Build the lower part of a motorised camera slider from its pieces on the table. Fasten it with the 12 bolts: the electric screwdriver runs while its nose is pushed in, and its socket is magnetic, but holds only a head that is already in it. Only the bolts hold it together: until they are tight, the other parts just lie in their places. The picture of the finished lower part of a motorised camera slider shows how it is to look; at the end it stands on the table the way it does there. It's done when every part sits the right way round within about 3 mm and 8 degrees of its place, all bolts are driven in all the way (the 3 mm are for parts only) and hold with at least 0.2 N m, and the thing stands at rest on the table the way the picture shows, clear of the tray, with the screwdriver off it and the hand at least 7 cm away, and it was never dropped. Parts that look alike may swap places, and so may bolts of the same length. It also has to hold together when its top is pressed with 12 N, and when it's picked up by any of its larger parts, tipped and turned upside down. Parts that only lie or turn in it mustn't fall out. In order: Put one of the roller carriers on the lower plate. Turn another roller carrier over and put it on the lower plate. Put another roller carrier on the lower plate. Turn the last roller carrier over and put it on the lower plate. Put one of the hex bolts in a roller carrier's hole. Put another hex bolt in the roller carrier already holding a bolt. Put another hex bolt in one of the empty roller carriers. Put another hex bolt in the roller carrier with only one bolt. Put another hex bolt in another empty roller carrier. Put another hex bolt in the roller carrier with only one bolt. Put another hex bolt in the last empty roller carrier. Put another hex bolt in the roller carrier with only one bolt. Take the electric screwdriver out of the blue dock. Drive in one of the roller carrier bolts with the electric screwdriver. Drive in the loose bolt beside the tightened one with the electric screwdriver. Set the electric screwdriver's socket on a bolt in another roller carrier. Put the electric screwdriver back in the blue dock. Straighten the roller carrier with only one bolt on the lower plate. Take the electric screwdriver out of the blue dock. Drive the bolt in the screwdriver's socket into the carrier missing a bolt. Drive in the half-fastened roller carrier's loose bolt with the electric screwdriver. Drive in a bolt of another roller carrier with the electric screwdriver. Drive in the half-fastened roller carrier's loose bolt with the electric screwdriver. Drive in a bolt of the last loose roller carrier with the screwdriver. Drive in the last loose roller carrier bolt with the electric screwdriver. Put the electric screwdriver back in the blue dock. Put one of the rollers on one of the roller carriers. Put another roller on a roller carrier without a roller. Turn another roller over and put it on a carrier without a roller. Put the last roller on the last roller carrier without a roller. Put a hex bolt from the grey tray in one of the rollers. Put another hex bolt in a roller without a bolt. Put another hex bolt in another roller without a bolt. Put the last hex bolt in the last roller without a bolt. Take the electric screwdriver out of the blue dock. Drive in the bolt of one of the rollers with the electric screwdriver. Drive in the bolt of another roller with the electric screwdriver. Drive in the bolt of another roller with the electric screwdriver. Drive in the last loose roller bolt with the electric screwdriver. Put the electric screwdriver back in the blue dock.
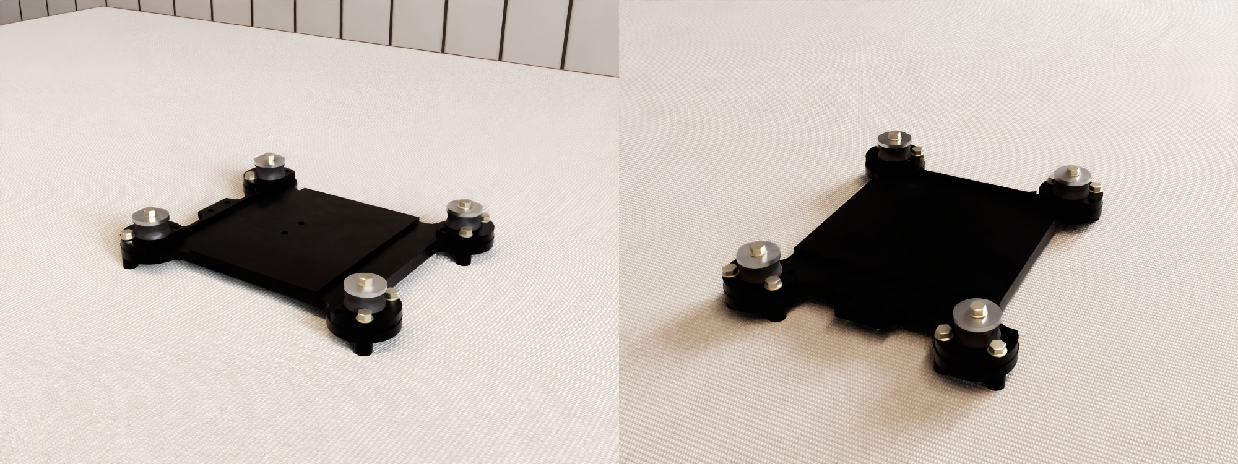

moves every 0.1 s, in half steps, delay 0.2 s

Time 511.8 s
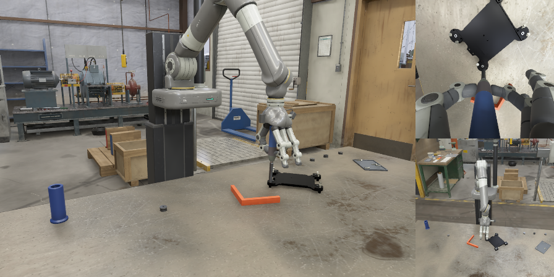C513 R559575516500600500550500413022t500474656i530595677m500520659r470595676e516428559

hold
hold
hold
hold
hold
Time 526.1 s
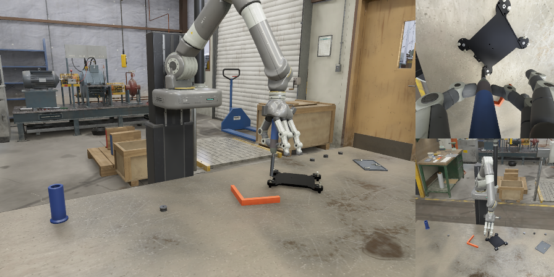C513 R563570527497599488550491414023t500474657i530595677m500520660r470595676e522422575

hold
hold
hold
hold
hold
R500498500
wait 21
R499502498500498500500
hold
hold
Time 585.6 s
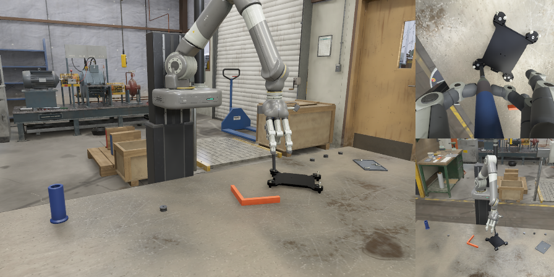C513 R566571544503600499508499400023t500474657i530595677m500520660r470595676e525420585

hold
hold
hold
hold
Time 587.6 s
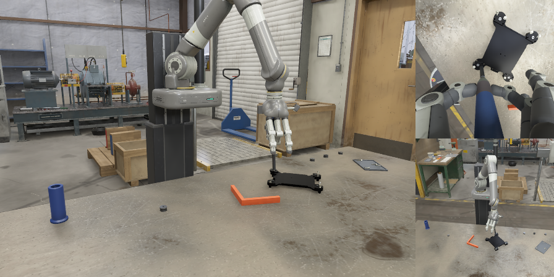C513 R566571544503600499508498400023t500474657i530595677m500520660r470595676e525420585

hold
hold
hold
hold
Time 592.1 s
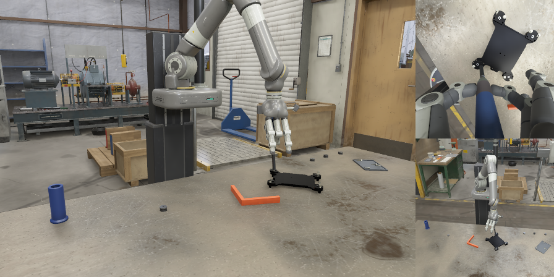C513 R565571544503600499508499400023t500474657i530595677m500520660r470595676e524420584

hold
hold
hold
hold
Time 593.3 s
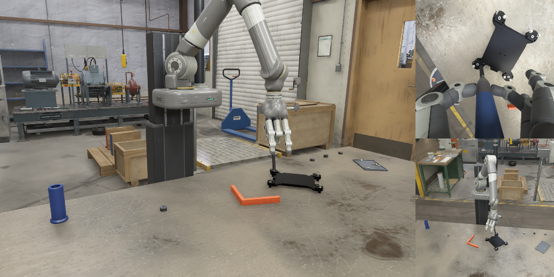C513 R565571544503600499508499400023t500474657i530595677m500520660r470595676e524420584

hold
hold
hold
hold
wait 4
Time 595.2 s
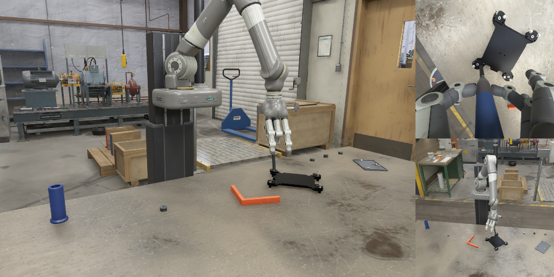C513 R565571544503600499508499400023t500474658i530595677m500520660r470595676e524420584

hold
hold
hold
hold
hold
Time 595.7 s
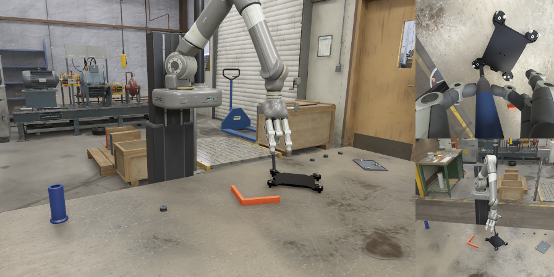C513 R565571544503600499508499400023t500474658i530595677m500520660r470595676e524420584

hold
hold
hold
hold
hold
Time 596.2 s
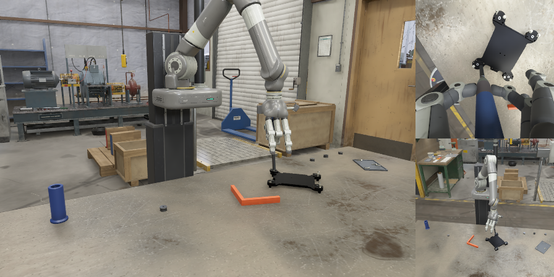C513 R565571544503600499508499400023t500474658i530595677m500520660r470595676e524420584

hold
hold
hold
hold
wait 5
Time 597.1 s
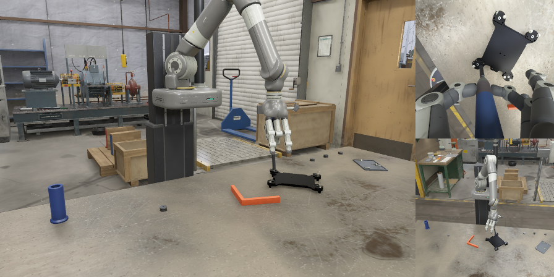C513 R565571544503600499508499400023t500474658i530595677m500520660r470595676e524420584

hold
hold
hold
hold
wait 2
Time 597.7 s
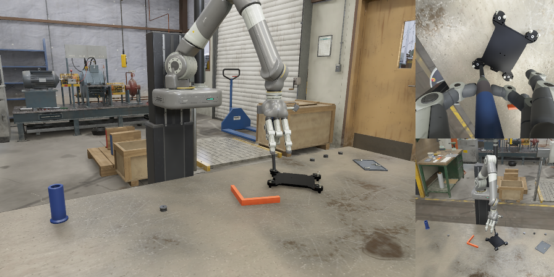C513 R565571544503600499508499400023t500474658i530595677m500520660r470595676e524420584

hold
hold
hold
hold
hold
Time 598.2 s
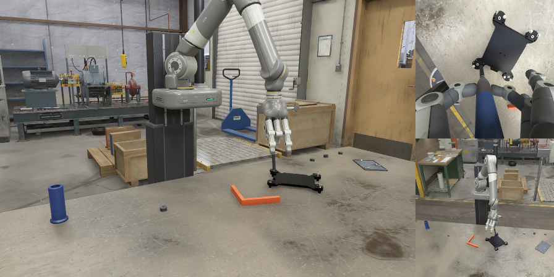C513 R565571544503600499508499400023t500474658i530595677m500520660r470595676e524420584

hold
hold
hold
hold
hold
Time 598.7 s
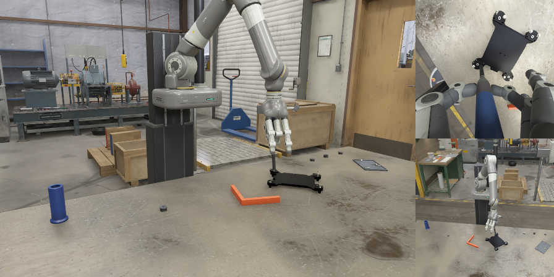C513 R565571544503600499508499400023t500474658i530595677m500520660r470595676e524420584

hold
hold
hold
hold
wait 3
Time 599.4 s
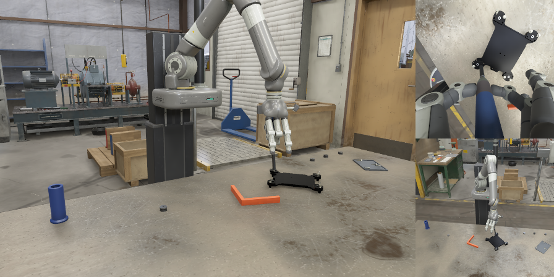C513 R565571544503600499508499400023t500474658i530595677m500520660r470595676e524420584

hold
R500498500497500500500
R503498503495500504500
R507498505495500507500
R510496505494500508500
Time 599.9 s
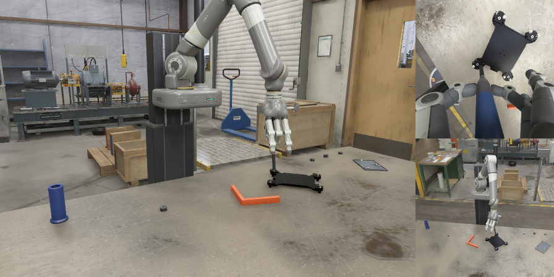C513 R565571544502600498508498400023t500474658i530595677m500520660r470595676e525420586

R510496505494500508500
R508496504492500506500
R507494505492500506500
R508494506494500508500
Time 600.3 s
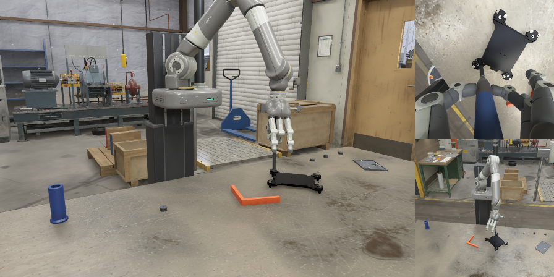C513 R567571545497600494509495401023t500474658i530595677m500520660r470595676e528421590

R508496504495500507500
hold
R500496500
hold
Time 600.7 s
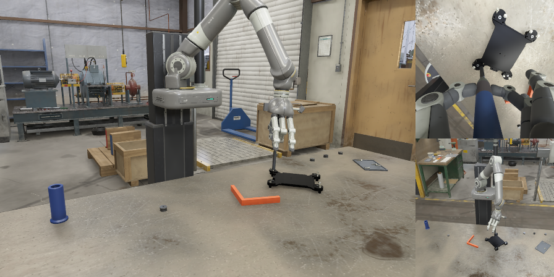C513 R568571546492599491509491401023t500474658i530595677m500520660r470595676e532423595

hold
hold
hold
hold
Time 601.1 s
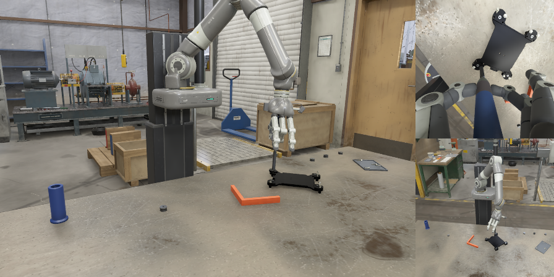C513 R568570546492599491509491401023t500474658i530595677m500520660r470595676e532423595

hold
hold
Rm500475484
hold
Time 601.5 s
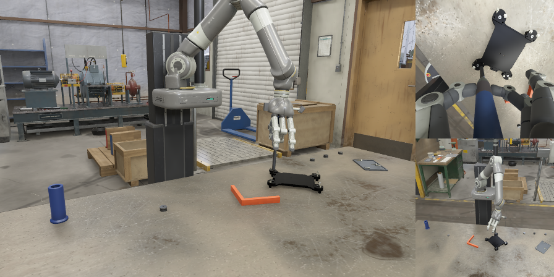C513 R568570546492599491509491401023t500474658i530595677m500520660r470595676e532423595

hold
hold
hold
hold
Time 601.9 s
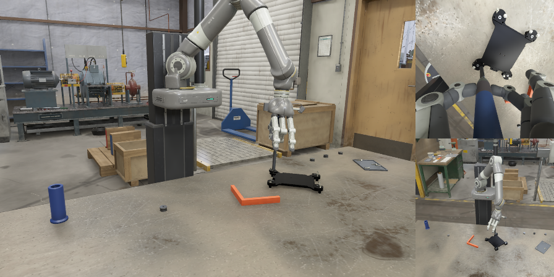C513 R568570546492599491509491401023t500474658i530595677m500520660r470595676e532423595

hold
hold
hold
hold
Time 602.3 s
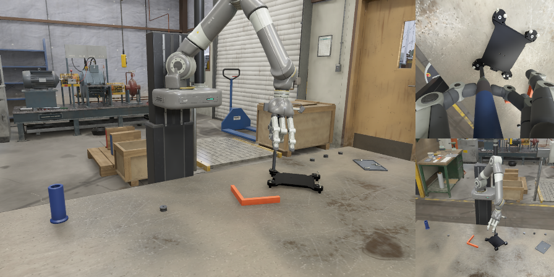C513 R568570546492599491509491401023t500474658i530595677m500520660r470595676e532423595

hold
hold
hold
hold
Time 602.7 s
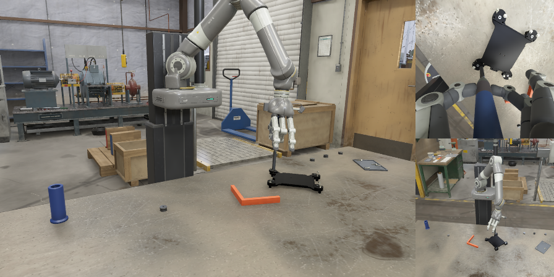C513 R568570546492599491509491401023t500474658i530595677m500520660r470595676e532423595

hold
hold
hold
hold
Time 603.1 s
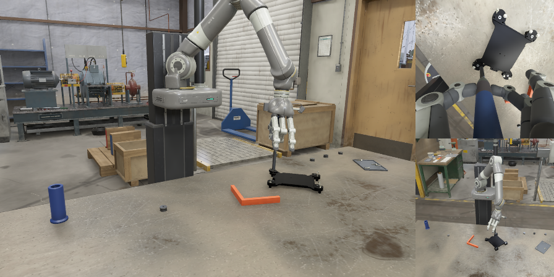C513 R568570546492599491509491401023t500474658i530595677m500520660r470595676e532423595

hold
hold
hold
hold
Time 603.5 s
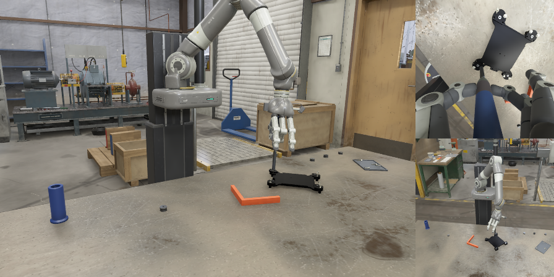C513 R568570546492599491509491401023t500474658i530595677m500520660r470595676e532423595

hold
hold
hold
hold
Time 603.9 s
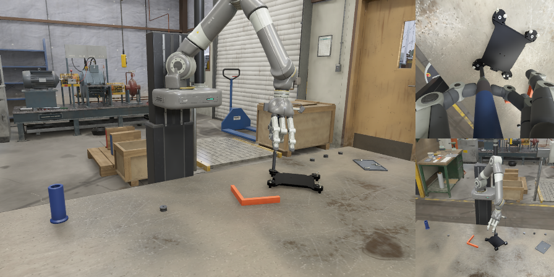C513 R568570546492599491509491401023t500474658i530595677m500520660r470595676e532423595

hold
hold
hold
hold
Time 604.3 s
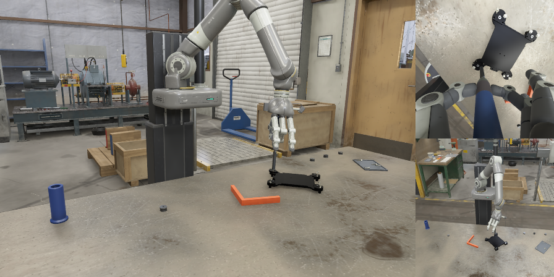C513 R568570546492599491509491401023t500474658i530595677m500520660r470595676e532423595

hold
hold
hold
hold
hold
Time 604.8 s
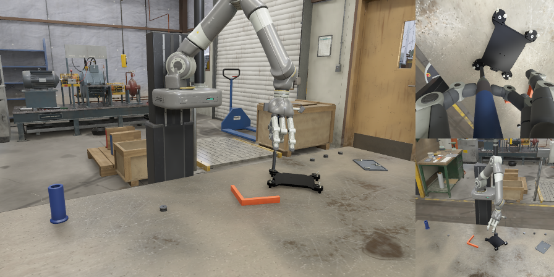C513 R568570546492599490509491401023t500474658i530595677m500520660r470595676e532423595

hold
hold
hold
hold
Rm500475485
hold
hold
Rt500516492
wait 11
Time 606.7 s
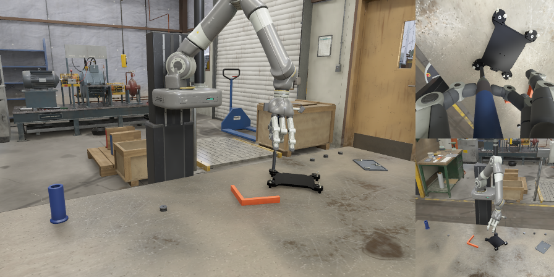C513 R568570546492599490509491401023t500474658i530595677m500520660r470595676e532423595

hold
hold
hold
hold
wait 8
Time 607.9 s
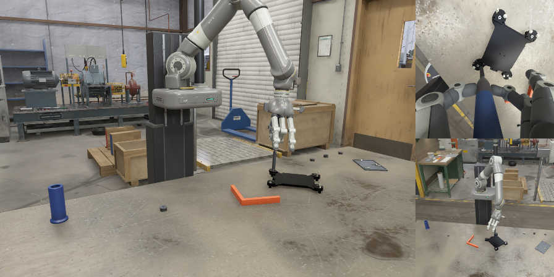C513 R568570546492599490509491401023t500474658i530595677m500520660r470595676e532423595

hold
hold
hold
hold
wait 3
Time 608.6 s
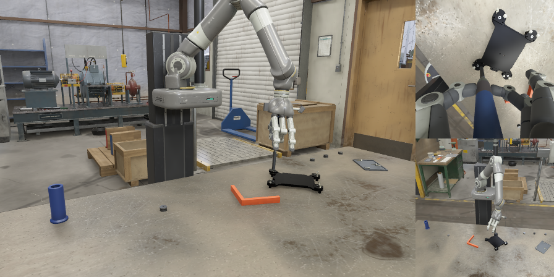C513 R568570546492599490509491401023t500474658i530595677m500520660r470595676e532423595

hold
hold
hold
hold
hold
